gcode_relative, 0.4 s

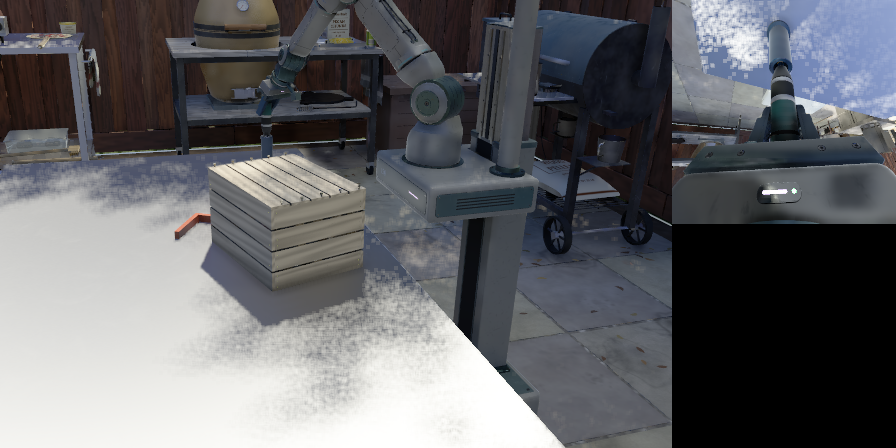R 389 -571 182, 29 -50 -82, 87 49 1, 34. Base. Camera 855 1555 662, -30 -88 -37, -95 31 2

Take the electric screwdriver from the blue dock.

G91 G1 X0.1 Y0.4 Z78.2 A0.0 B0.0 C0.0 S0.1
